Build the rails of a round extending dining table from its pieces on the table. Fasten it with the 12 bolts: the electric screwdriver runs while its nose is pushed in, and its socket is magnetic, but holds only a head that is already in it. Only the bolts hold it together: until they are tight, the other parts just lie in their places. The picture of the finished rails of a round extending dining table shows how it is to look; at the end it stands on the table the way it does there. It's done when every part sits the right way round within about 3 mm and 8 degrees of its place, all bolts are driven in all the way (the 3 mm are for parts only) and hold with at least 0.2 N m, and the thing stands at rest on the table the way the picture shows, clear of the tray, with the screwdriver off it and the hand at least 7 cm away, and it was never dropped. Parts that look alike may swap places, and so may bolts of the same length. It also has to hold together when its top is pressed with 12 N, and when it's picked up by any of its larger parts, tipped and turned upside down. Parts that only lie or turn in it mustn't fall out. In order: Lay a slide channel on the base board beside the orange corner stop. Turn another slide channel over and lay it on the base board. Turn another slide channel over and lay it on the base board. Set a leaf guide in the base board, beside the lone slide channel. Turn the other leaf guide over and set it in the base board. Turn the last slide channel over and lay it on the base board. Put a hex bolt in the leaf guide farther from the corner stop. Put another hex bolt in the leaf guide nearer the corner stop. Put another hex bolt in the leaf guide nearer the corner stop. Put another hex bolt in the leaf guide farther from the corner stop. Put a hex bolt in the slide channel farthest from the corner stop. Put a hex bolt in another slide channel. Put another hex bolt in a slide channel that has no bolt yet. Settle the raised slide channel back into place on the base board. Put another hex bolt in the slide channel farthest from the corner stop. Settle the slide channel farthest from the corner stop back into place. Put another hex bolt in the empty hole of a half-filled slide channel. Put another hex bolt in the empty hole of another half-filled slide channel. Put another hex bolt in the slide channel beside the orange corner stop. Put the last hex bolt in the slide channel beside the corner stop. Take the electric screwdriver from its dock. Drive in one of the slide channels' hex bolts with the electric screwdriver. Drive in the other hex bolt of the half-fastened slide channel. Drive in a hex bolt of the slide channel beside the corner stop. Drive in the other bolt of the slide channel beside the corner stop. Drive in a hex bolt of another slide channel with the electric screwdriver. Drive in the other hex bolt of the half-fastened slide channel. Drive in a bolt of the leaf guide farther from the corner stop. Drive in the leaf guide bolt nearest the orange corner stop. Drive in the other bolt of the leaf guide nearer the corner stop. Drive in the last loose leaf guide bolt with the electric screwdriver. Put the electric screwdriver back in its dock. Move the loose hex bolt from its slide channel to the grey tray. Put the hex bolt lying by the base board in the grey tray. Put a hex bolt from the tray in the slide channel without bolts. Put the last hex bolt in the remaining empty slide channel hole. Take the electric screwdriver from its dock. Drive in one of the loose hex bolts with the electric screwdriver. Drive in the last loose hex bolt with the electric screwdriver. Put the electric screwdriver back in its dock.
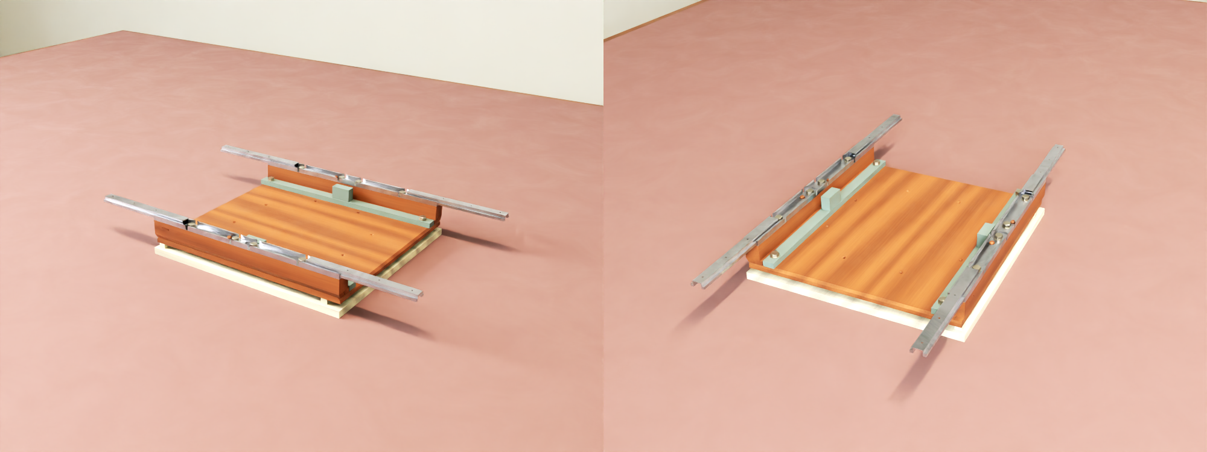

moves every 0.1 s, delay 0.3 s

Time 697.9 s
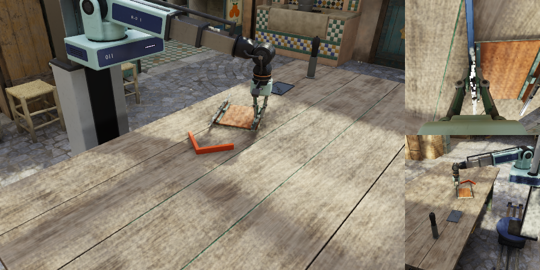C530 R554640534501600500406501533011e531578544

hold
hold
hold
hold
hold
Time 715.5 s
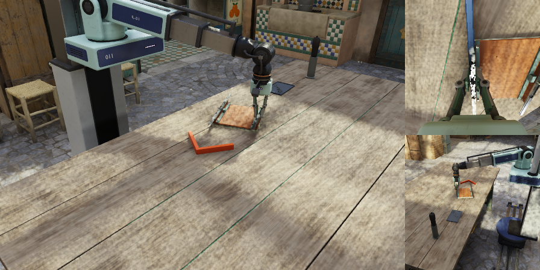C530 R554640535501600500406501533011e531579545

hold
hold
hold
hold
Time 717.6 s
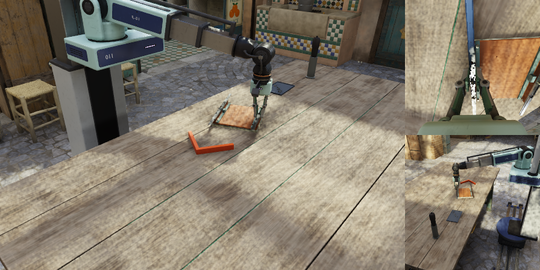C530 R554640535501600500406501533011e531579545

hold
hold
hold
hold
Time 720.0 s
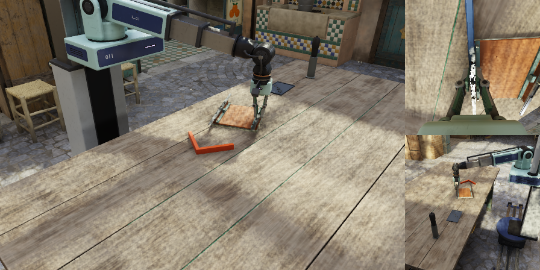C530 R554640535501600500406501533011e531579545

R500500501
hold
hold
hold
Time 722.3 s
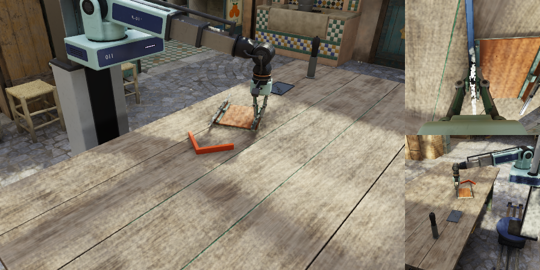C530 R554640535501600500406501533011e531579545

hold
hold
hold
hold
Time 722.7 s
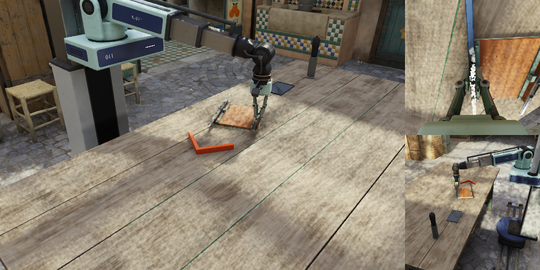C530 R554640535501600500406501533011e531579545

hold
hold
hold
hold
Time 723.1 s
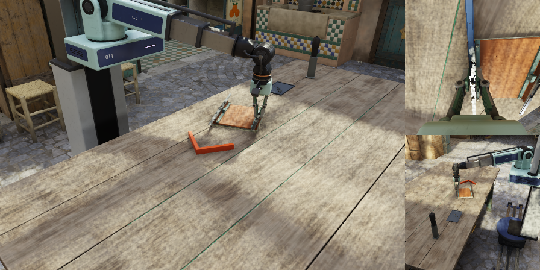C530 R554640535501600500406501533011e531579545

hold
hold
hold
hold
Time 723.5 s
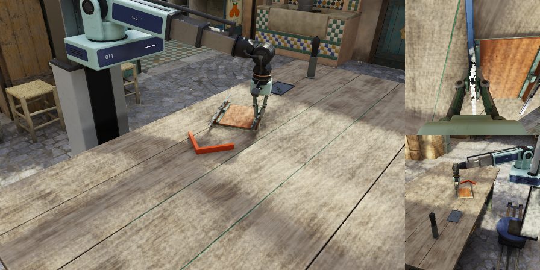C530 R554640535501600500406501533011e531579545

hold
hold
hold
hold
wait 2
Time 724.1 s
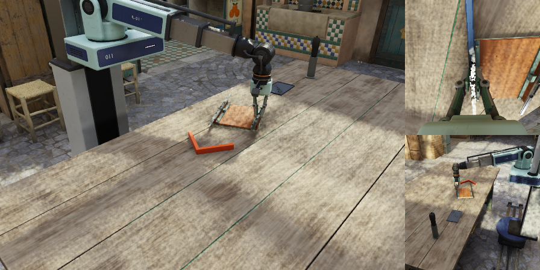C530 R554640535501600500406501533011e531579545

hold
hold
hold
hold
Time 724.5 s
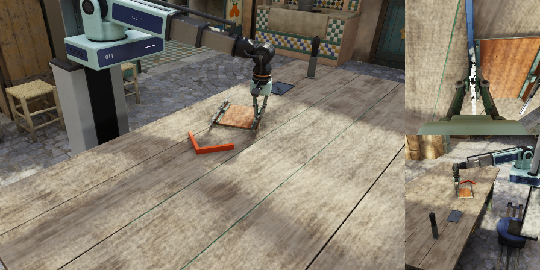C530 R554640535501600500406501533011e531579545

hold
hold
hold
hold
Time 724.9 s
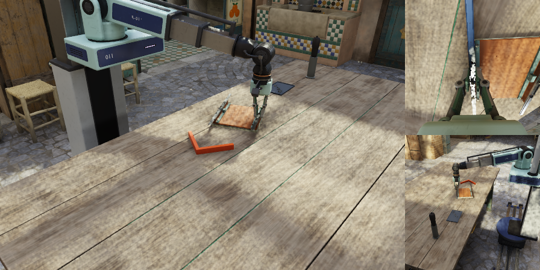C530 R554640535501600500406501533011e531579545

hold
hold
hold
hold
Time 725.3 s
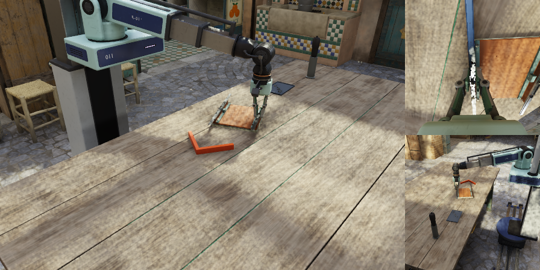C530 R554640535501600500406501533011e531579545

hold
hold
hold
hold
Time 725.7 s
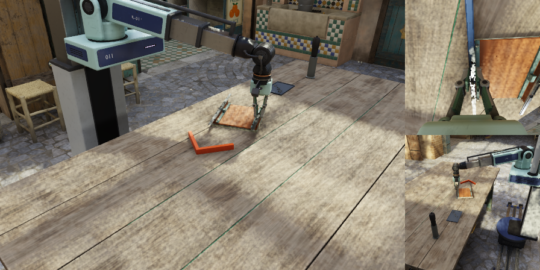C530 R554640535501600500406501533011e531579545

hold
hold
hold
hold
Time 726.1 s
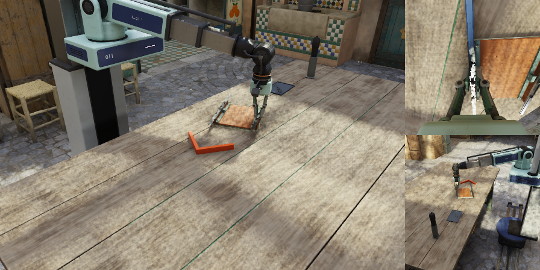C530 R554640535501600500406501533011e531579545

R501500501
hold
R501500502
hold
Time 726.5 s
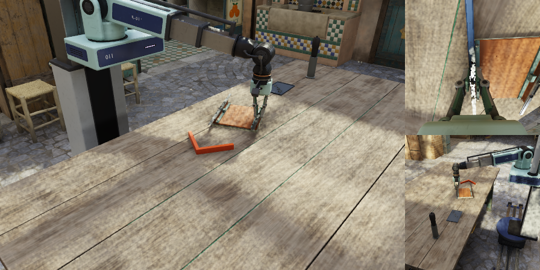C530 R554640535501600500406501533011e531579545

hold
hold
hold
hold
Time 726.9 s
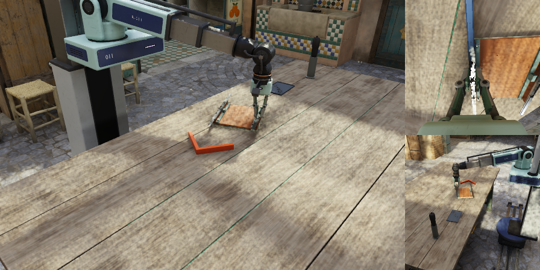C530 R554640536501600500406501533011e531579545

hold
hold
hold
hold
hold
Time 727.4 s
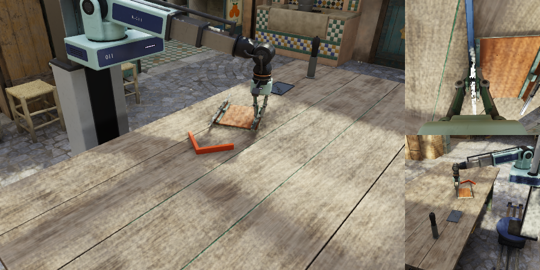C530 R554640536501600500406501533011e531579545

hold
hold
hold
hold
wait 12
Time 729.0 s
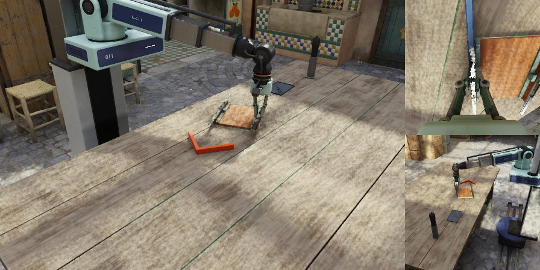C530 R554640536501600500406501533011e531579545

hold
hold
hold
hold
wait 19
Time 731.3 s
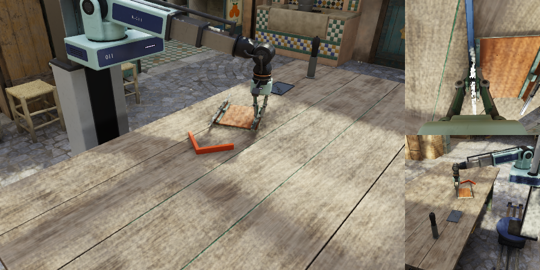C530 R554640536501600500406501533011e531579545

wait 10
R500500498
hold
R500500497
hold
hold
hold
hold
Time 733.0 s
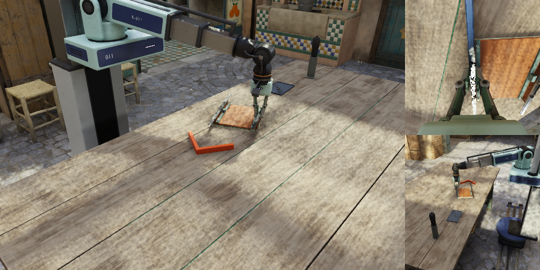C530 R554640535501600500406501533011e531579545

hold
hold
hold
hold
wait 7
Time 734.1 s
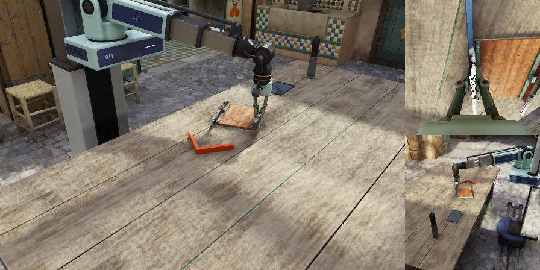C530 R554640535501600500406501533011e531579545

hold
hold
hold
hold
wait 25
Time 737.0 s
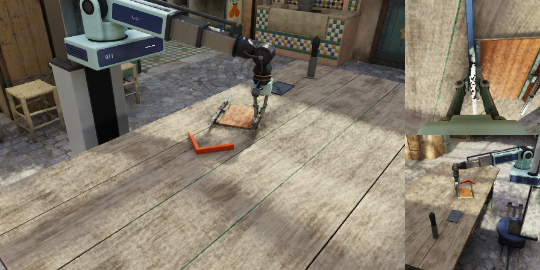C530 R554640535501600500406501533011e531579545

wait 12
R501501500
R501502500
hold
hold
hold
hold
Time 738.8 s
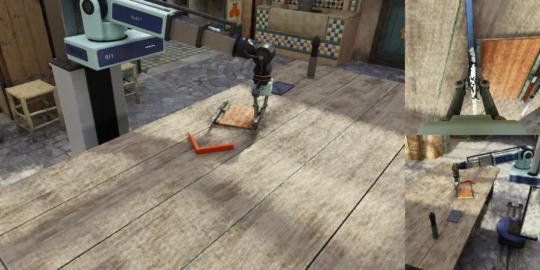C530 R554641535501600500406501533011e531579545

hold
hold
hold
hold
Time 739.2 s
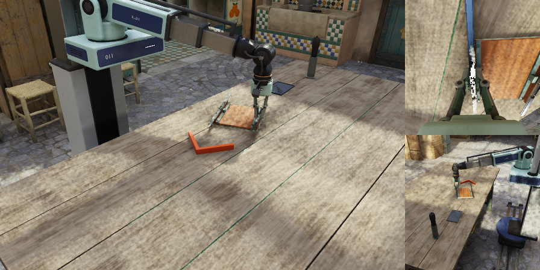C530 R554641535501600500406501533011e531579545

hold
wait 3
R500499501
hold
R500498501
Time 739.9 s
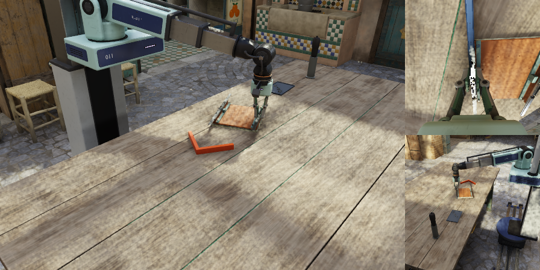C530 R554641535501600500406501533011e531579545

hold
hold
hold
hold
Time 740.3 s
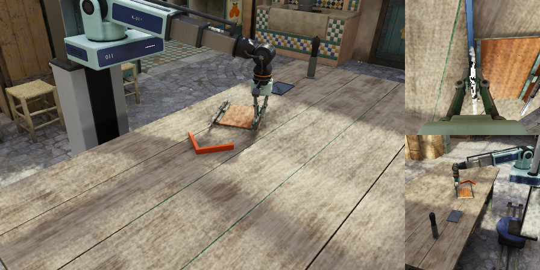C530 R554641535501600500406501533011e531579545

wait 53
R499500499
hold
hold
hold
hold
hold
hold
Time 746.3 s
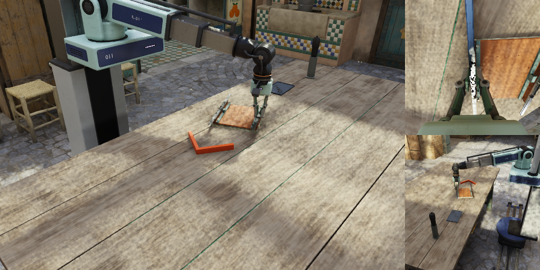C530 R554640535501600500406501533011e531579545

hold
hold
hold
hold
hold
hold
hold
hold
hold
hold
hold
hold
hold
hold
hold
hold
hold
hold
hold
hold
hold
hold
hold
hold
hold
hold
hold
hold
hold
hold
hold
hold
hold
hold
hold
hold
hold
hold
hold
hold
hold
hold
hold
hold
hold
hold
hold
hold
hold
hold
hold
hold
hold
hold
hold
R499500500
hold
hold
hold
hold
hold
hold
hold
hold
hold
hold
hold
hold
hold
hold
hold
hold
hold
hold
hold
hold
hold
hold
hold
hold
hold
hold
hold
hold
hold
hold
hold
hold
hold
hold
hold
hold
hold
hold
hold
hold
hold
hold
hold
hold
hold
hold
hold
hold
hold
hold
hold
hold
hold
hold
hold
hold
hold
hold
R501500500
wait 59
R500501500
R500502500
R500503500
R500503500
R500503500
R500504500
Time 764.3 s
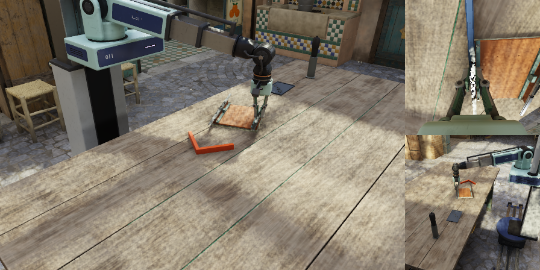C530 R554641535501600500406501533011e531579545

hold
R500504500500500501514
R500503500500500501510
hold
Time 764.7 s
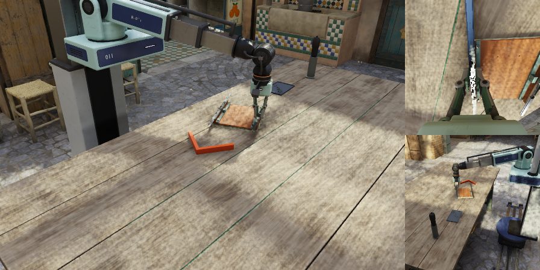C530 R554641535501600501406501533011e531579544

hold
hold
hold
hold
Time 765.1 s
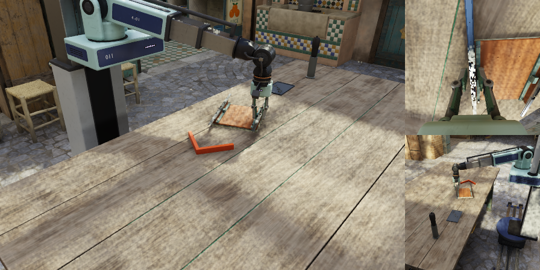C530 R554642535501600501406500533021e531580544

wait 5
R500499500
R500496500
R500493500
R500492500
R500493499
R500495499
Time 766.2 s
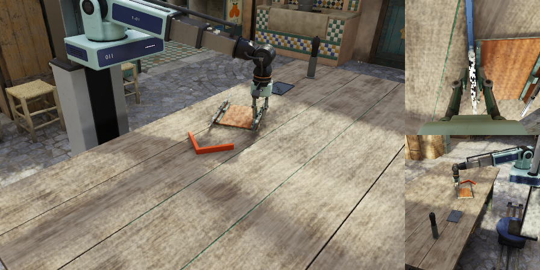C530 R554642535500600501406500533021e532580544

hold
hold
hold
hold
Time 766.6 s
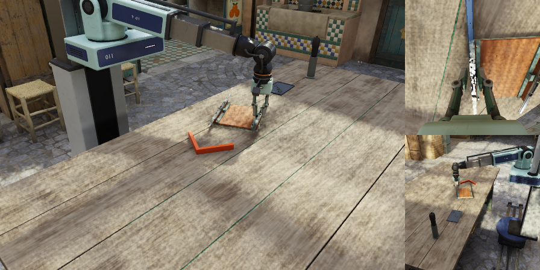C530 R554639535500600501406500533021e531578544

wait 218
R500496501
R501486502500501500500
R502479505500505500489
R505481512500512500500
R507488518500518500500
R509495523500522500500
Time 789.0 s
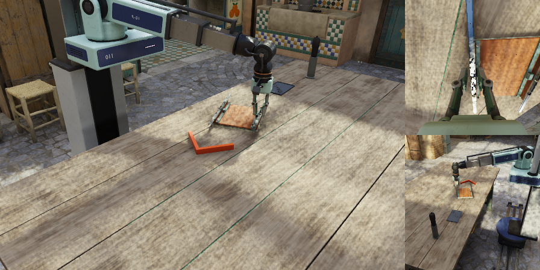C530 R554638535500600501406500533021e532576544

R509498525500524500500
R509499525500524500500
R510500525500524500500
R510500525500524500500
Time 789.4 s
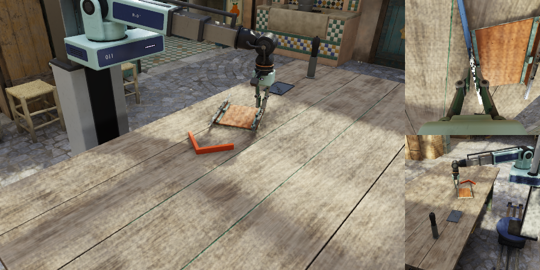C530 R556633540500600501412500548011e533572549

R510500524500524500500
R510500524500525500500
R509500524500525500500
R510500525500525500500
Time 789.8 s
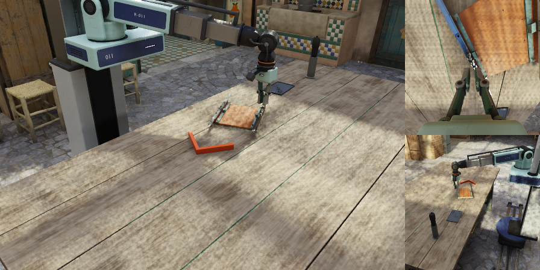C530 R559632548500600500429500570010e536572556

R509500525500524500500
R510500525500524500500
R509500524500524500500
R510500524501524499500
